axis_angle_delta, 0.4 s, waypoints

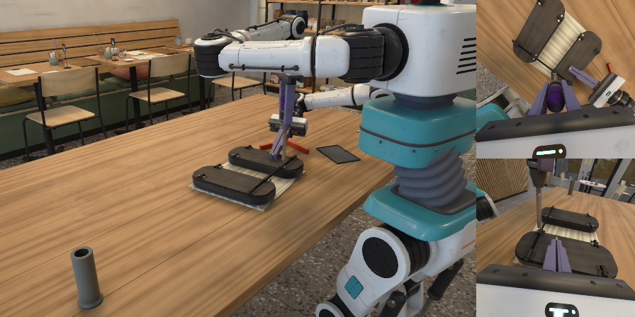R 445 122 59, -45 78 -44, 87 50 0, 2. L 376 140 206, 0 1 -100, 94 -35 0, 32. Base. Camera -483 880 565, 76 -51 -40, -55 -83 0

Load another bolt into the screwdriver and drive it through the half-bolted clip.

right position: 0.1 -0.1 -0.6; rotation: -0.91 -0.32 -0.25 1.0; gripper: 0.0
left position: 2.0 -0.4 4.3; rotation: 0.00 -0.01 -1.00 7.0; gripper: 0.0
base: 0.0 0.0 0.0
